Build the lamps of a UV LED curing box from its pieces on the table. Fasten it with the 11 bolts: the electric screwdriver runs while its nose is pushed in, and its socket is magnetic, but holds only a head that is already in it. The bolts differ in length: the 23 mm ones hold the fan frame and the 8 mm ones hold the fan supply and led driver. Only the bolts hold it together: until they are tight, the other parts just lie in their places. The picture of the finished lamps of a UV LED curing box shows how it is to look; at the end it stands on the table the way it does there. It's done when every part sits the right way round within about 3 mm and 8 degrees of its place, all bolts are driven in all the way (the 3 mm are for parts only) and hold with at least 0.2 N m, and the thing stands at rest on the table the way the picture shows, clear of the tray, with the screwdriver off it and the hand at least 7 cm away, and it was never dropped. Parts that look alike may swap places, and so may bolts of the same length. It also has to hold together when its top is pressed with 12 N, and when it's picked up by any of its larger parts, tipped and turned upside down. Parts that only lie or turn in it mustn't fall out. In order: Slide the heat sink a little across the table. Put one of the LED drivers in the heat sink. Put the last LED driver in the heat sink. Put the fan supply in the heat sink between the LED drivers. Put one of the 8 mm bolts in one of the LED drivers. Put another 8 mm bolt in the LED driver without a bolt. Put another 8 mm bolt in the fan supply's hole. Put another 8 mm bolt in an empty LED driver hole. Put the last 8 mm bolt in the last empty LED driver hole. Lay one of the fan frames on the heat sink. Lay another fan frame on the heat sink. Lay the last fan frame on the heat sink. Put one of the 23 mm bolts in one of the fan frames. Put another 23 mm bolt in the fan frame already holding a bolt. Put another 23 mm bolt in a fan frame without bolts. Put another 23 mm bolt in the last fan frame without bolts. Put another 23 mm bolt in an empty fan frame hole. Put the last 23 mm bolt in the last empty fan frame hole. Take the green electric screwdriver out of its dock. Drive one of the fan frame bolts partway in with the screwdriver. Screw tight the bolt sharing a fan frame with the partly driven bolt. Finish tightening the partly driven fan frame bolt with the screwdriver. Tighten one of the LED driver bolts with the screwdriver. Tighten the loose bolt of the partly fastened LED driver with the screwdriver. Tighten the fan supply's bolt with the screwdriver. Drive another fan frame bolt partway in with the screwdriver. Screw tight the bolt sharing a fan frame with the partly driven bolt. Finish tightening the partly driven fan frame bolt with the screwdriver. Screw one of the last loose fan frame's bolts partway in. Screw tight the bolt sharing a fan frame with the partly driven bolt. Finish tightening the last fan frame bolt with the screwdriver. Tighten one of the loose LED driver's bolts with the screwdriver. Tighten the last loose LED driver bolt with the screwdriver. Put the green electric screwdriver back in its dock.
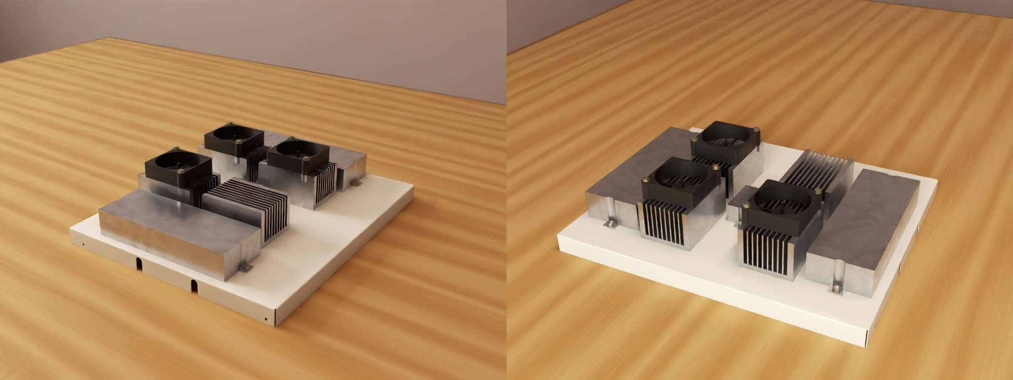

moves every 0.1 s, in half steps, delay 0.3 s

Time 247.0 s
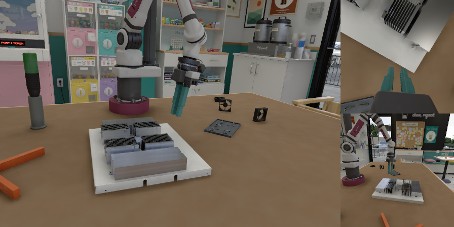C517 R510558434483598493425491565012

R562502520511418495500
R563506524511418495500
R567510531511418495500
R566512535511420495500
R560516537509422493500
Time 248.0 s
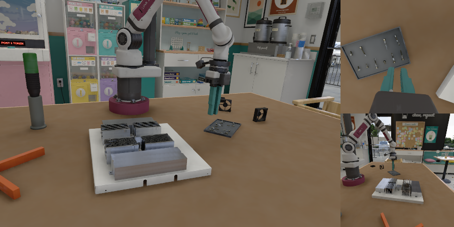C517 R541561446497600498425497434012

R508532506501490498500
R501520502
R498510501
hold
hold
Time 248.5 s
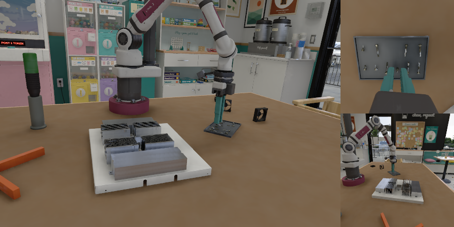C517 R546570450500600500443500418012

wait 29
R500502500
R500508500
R500512500500502500500
R500510500
R500508500
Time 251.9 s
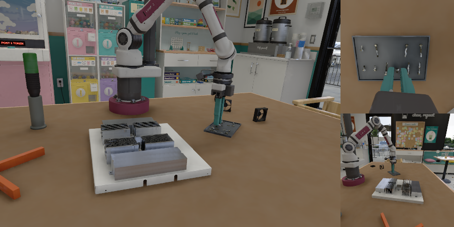C517 R546571450500600500443500418012

R501508502
R501506502
R498504501
R498502501
R500502500
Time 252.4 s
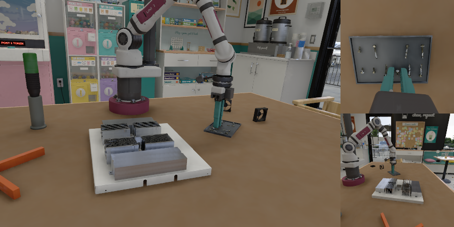C517 R546573450500600500442500418012

hold
R502502499500500500488
hold
hold
hold
hold
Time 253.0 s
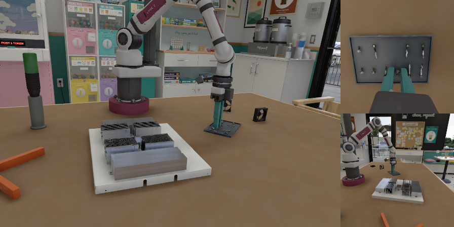C517 R546574450500600500442500418009

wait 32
R500496500
R500484500500504500500
R502474499500512500500
R502476499500526500500
R502482499500544500500
R502488499501562502500
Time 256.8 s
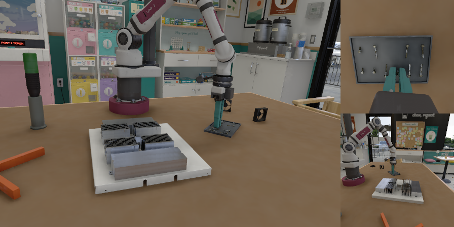C517 R546572450500600500440500420006

R503492497500572500500
R503496495500578500500
R503498495500580500500
R505502496500576500500
R505504496499570498500
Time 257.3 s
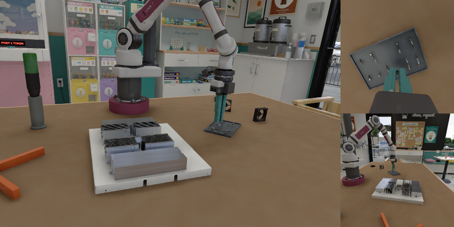C517 R546568450500600500413500451006

R503508497499560498500
R501510498500550500500
R502514499500540500500
R502516499500528500500
R500516500
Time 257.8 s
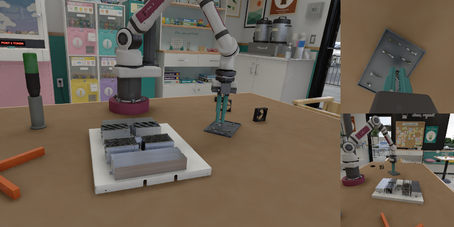C517 R548569450500600500401500513006

R500512500499504498500
R500508500
R501506498500500500500
R500504500
R500504500
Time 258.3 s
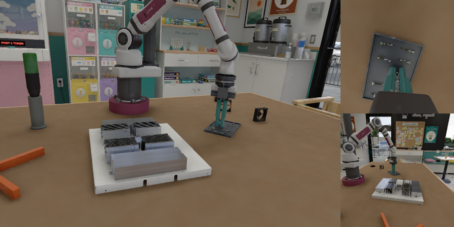C517 R548572450500600500406500534006

R500504500
hold
hold
hold
hold
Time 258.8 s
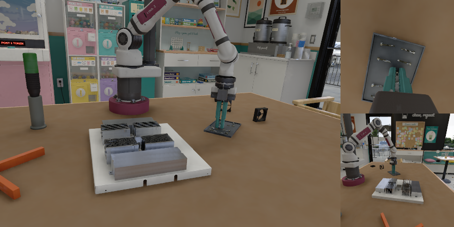C517 R549574449500600500406500534006

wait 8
R500500500500500500515
R500500500500500500506
hold
hold
hold
hold
R500498500
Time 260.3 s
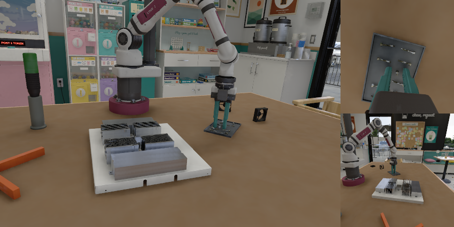C517 R549574449500600500406500534015

R500486500502500499500
R499476502506500498500
R499474502516500498500
R499480502528498496500
R501484502541496492500
R501486504551496488500
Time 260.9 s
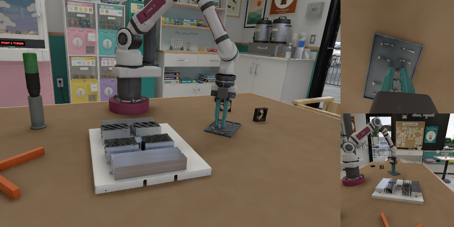C517 R548570450501600503406500534012

R503486503556496484500
R503490503556494484500
R501492504557494482500
R501494504557496482500
R501494502555498482500
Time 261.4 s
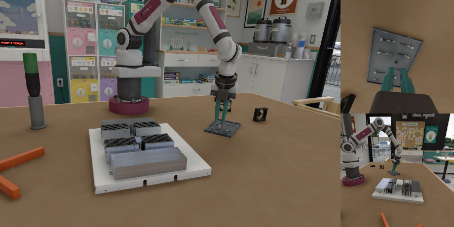C517 R548566450508592537405496531012

R498496501549498484500
R498500501543498483500
R500502500537500485500
R500508500530500489500
R499514502521500494500
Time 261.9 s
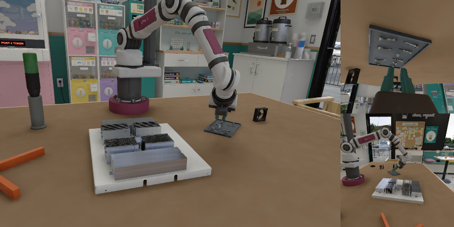C517 R548564450518562576403497526012

R498518501512500497500
R500518500
R500514500
hold
hold
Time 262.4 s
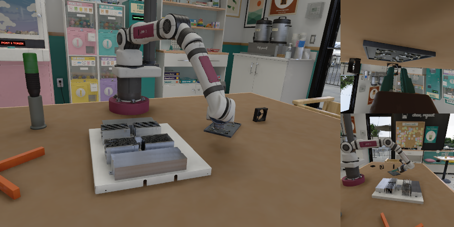C517 R548566450522540589403500525012

hold
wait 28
R500502500
R500506500500504500500
R500510500502508499500
R499510498
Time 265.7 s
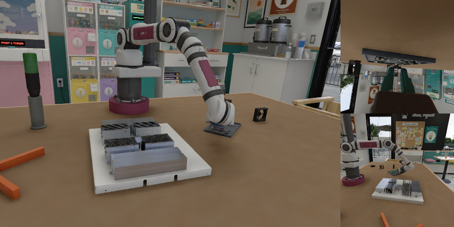C517 R548568450522541589403500525012

R500510500
R502508499
R502506499
R500504500
R500504500
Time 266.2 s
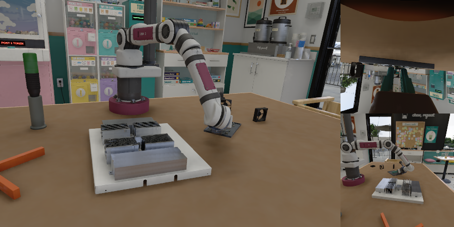C517 R548570450526540588404500528012

hold
R500502500
R501502502498500501488
hold
R500502500
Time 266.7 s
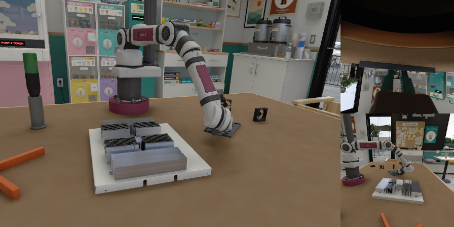C517 R548571450526540588404500528012

hold
hold
hold
hold
hold
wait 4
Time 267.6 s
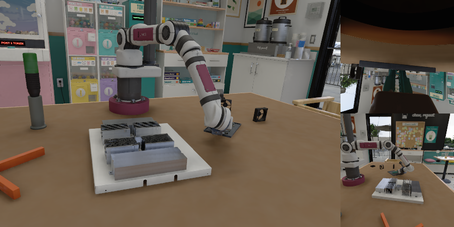C517 R549571450526540588404500528006

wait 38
R498492499
R496474499
R491458490495502510500
R482452480490502522500
R475454463483506534500
R468460447477508544500
R466468433471512550500
R466476426466516549500
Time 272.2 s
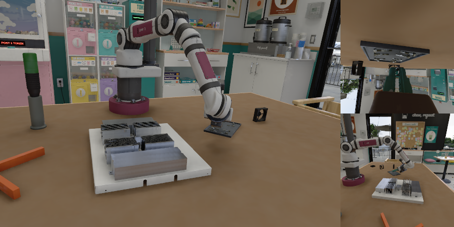C517 R547564448524546586405494530006

R469486420465520545500
R469492415463522544500
R471498413462522540500
R472502410459524537500
R469506407457524533500
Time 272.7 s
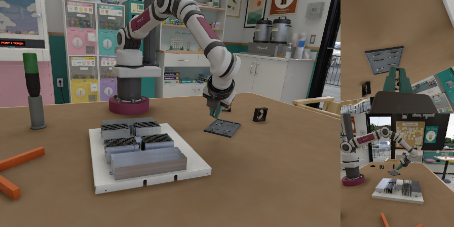C517 R539556431510572568418468547006

R465508408454524530500
R460512405454524528500
R462516403453522526500
R462518403456520521500
R461518407457520518500
